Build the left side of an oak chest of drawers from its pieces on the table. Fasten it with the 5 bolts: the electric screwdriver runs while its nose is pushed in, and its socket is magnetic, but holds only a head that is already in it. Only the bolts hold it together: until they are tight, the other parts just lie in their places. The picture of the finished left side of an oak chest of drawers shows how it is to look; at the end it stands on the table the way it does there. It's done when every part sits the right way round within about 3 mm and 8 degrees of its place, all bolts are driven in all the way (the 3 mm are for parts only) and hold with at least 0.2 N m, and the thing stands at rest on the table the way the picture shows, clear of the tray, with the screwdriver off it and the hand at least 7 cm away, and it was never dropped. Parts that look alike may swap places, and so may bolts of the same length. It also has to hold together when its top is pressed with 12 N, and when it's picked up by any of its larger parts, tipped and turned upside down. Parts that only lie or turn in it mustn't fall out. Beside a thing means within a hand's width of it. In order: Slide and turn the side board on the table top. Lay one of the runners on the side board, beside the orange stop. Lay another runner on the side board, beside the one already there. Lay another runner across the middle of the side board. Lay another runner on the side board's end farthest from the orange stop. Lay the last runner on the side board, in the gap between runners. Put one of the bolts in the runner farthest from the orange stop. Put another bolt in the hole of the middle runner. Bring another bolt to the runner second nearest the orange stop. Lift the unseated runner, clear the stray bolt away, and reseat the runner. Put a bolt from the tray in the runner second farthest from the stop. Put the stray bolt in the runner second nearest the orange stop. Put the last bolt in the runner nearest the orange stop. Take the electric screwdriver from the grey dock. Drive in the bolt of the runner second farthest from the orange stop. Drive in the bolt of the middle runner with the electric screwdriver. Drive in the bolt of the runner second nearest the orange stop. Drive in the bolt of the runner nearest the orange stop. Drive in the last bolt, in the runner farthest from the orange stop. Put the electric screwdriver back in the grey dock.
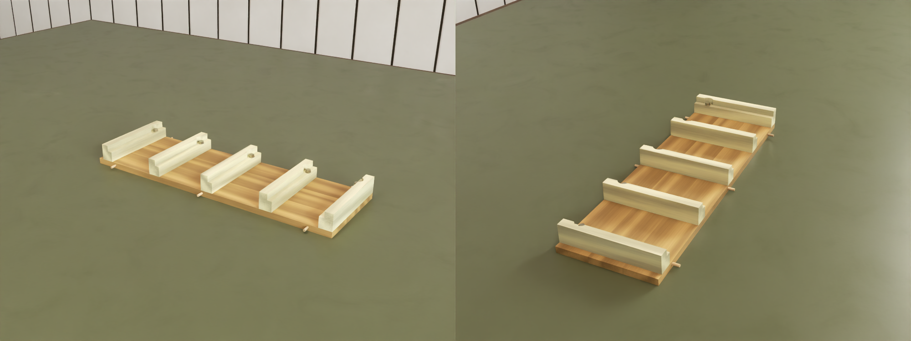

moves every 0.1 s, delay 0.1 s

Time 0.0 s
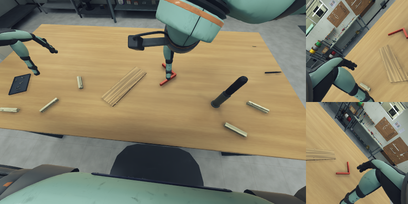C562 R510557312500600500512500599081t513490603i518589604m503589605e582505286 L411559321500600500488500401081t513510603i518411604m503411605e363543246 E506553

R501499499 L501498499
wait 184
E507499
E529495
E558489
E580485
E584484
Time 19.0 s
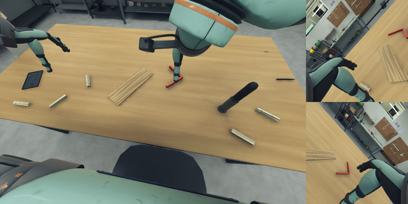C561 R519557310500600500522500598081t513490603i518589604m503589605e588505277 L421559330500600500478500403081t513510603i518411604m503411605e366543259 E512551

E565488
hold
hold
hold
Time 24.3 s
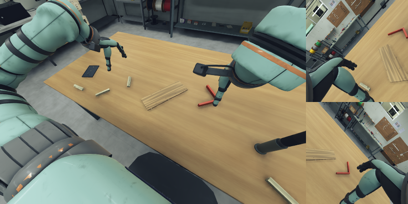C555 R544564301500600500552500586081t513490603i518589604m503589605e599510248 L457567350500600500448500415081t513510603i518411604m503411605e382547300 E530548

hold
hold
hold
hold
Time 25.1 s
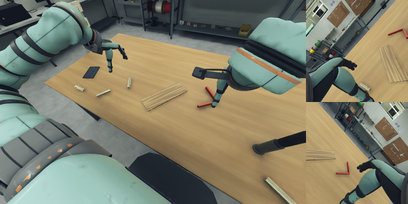C555 R544565301500600500552500586081t513490603i518589604m503589605e599511248 L457568351500600500448500415081t513510603i518411604m503411605e382548300 E530548

R497503494497503507500e503502498
R494504492495504511500 Le500497499
R491505489493506514500e507506497
R489505486491508518500e508504495
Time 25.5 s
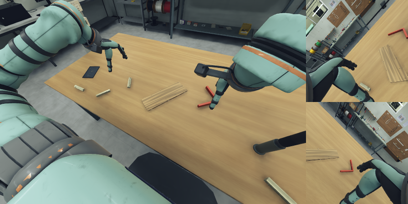C555 R542566299490599496554509583081t513490603i518589604m503590605e600512247 L457566350500600500448500415081t513510603i518411604m503411605e382546299 E530548

R486503483490510522500e511507493 Le500500501
R483503481488512526500e513513493
R480499481485515529500e514515492
R478493481482518532500e514515490
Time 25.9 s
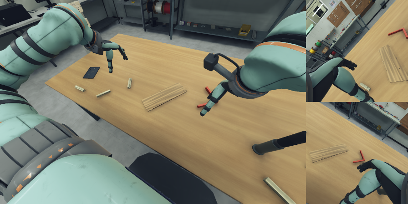C554 R533570292451586485558545568081t513490603i518589604m503590605e606518244 L458569351500600500448500415081t513510603i518411604m503411605e382547300 E530548

R477487482479521535500e515517488
R477477485476525538500e516517486 Le501502501
R479470488473528540500e516517484 L500498497
R485464494469530541500e517521483 Le501505502
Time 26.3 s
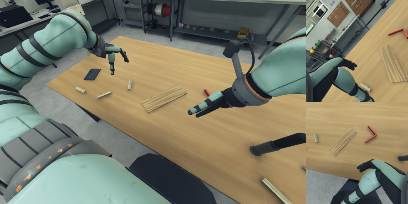C554 R523566287414549487542584534081t513490603i518589604m503590605e611525241 L458571352500600500448500415081t513510603i518411604m503411605e383549301 E530548

R492454502466531542500e516519481
R500450509463532543500e515518480
R510448516461532545500e514519479
R521449524459532546500
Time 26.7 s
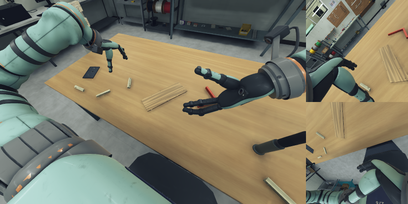C555 R517542287404489525484596478081t513490603i518589604m503590605e617529231 L457567351500600500448500415081t513510603i518411604m503411605e382547300 E530548

R533453530459532546500e511518478
R544462534460533547500
R554474535460533546500
R561489532460532545500
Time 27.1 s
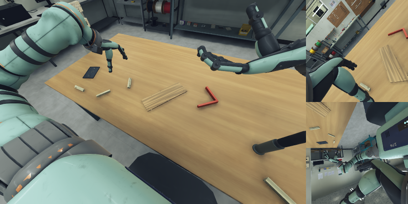C555 R533521303450468581415536462081t513490603i518589604m503590605e622536222 L457568351500600500448500415081t513510603i518411604m503411605e382547300 E530548

R563502526461532543500
R562516517461531540500e505511479
R558529507461529537500e504512480
R551538496461527534500e503510481
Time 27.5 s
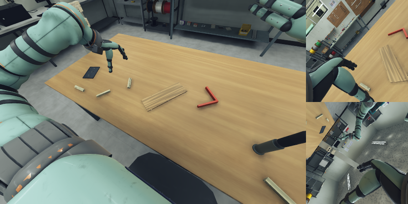C555 R562524315505511599408462509081t513490603i518589604m503590605e624540212 L457568351500600500448500415081t513510603i518411604m503411605e382547300 E530548

R543542487462526531500e502507482
R535543479464523526500e502505484
R527542472466521523500e501503485
R519540468468519520500e501503487
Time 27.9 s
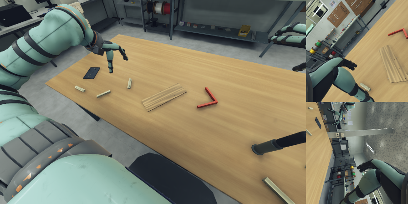C554 R582544309519568571446447566081t513490603i518589604m503590605e625543204 L457568351500600500448500415081t513510603i518411604m503411605e382547300 E530548

R514532466471516516500e500499488 Le500496500
R509528465473514513500e499500490
R506521467476511510500e499499492 Le500497500
R504517469480509507500e500499494
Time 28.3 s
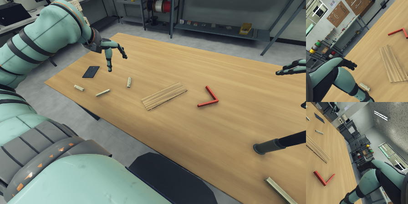C555 R588560293509595530479472594081t513490603i518589604m503590605e625544197 L457567351500600500448500415081t513510603i518411604m503411605e381546299 E530548

R502514474483507506500e500502496 Le501502502
R502508481487505504500
R501504486491504502500e499498498
R499504489494502502500
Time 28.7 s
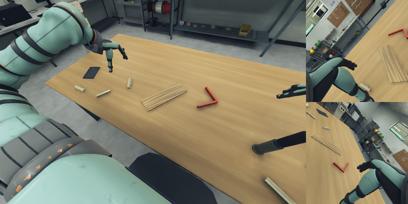C554 R589568282501600505491495599081t513490603i518589604m503590605e625543193 L458568351500600500448500415081t513510603i518411604m503411605e382548300 E530548

R500499495
hold
hold
hold
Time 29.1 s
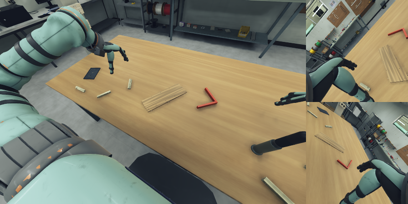C554 R589570280500600500493500600081t513490603i518589604m503590605e625545194 L458569352500600500448500415081t513510603i518411604m503411605e382548301 E530548

hold
hold
hold
hold
hold
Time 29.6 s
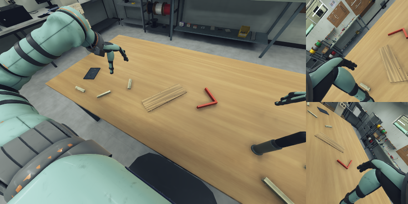C554 R589570280500600500493500600081t513490603i518589604m503590605e625545194 L458569352500600500448500415081t513510603i518411604m503411605e382548301 E530548

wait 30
L502501500
L506504502t500499501i500501501m500502500
L513511505499501500500t500493501i500507501m500507500
L519519509499502501500t500489501i500512501m500512500
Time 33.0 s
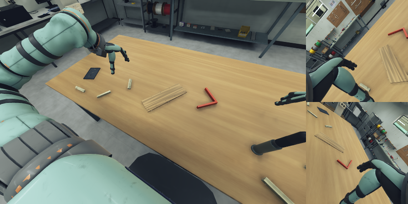C554 R589570280500600500493500600081t513490603i518589604m503590605e625545194 L459571352500600500448500415081t513510603i518411604m503411605e383547301 E530548

L523523512499503501500t500486501i500510500m500512500e515472516
L523523513t500487500i500506499m500512500e517491521
L524525514499502500500t500488500i500507499m500512500e518525527
L528529515499503500500t500488500i500510500m500512500
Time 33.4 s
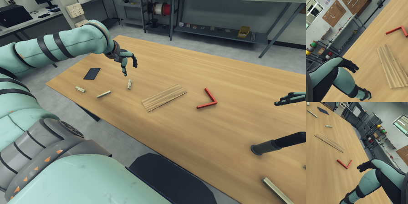C554 R589571280500600500493500600081t513490603i518589604m503590605e625545194 L468581358498600498445497416059t513496605i518424606m504424605e389539309 E530548

L532531517499503500500t500487500i500511500m500512500
L533529517499503501500t500489500i500511500m500512500
L532530514499503501500t500490500i500512500m500512500
L532530513499503501500t500491500i500513500m500505500
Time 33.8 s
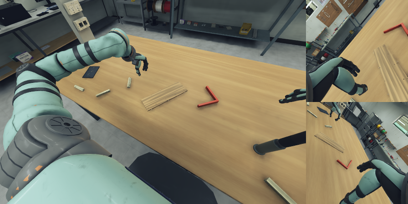C555 R588567279500600500493500600081t513490603i518589604m503590605e624543193 L481592363496600495442493419032t513482605i518436606m504439605e400556320 E530548

L532531515499503501500t500496500i500506500m500506500
L532531517500503501500t500496500i500505500e538529508
L532531517500503500500t500496498i500505498m500503499
L532531515499502500500t501487496i500511497m500505498
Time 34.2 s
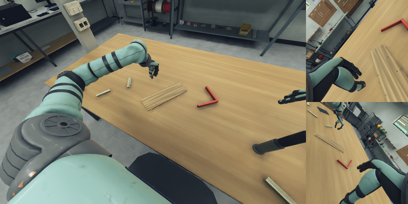C554 R589569279500600500493500600081t513490603i518589604m503590605e624544193 L496608371494600492438490422015t513475605i518447606m504447606e416571327 E530548

L531532514499502501500t500499500i500501500m500501500
L528528514500503501500
L523524512500502501500
L516516508500501500500
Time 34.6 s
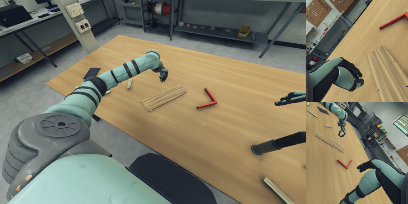C554 R589570280500600500493500600081t513490603i518589604m503590605e624545194 L509623378491599490436487425007t513470604i518451605m504450605e433580329 E530548

L509507504i500499500
L503502501
hold
R499499499 L500499499
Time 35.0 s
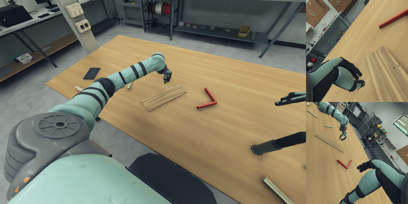C554 R589570280500600500493500600081t513490603i518589604m503590605e624545193 L514628381491599490435486425010t513472604i518449605m504449605e440582329 E530548

hold
hold
Lt501499500i500498500
L499498499t505491498i501489502m500507495
Lt509478490i503476501m501519477
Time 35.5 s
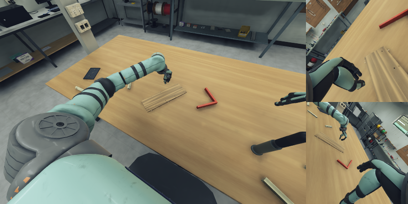C554 R589570280500600500493500600081t513490603i518589604m503590605e624545193 L515628381491599490435487425010t513472604i518448605m504450605e440582329 E530548

Lt511473484i505467498m501518462
Lt510472479i505473496m501509458
Lt506482485
Lt503489488i502492498m500498486
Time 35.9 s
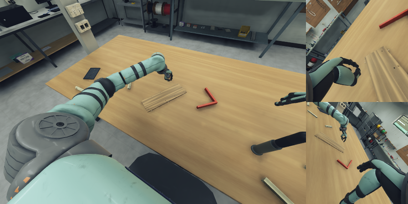C554 R589570280500600500493500600081t513490603i518589604m503590605e624545193 L515628381491599490435487425000t525442588i523415604m505468563e440582329 E530548

Lt501496496i501495498m500499494
Lt501497496i501496499m500499497
hold
Lt500499499
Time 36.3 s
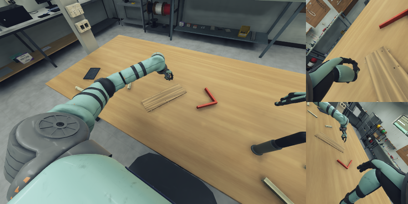C554 R589570280500600500493500600081t513490603i518589604m503590605e624545193 L515628381491599490435487425000t527435580i524408602m505466554e440582329 E530548

L499500499
L499503499
L500508500
L500514501
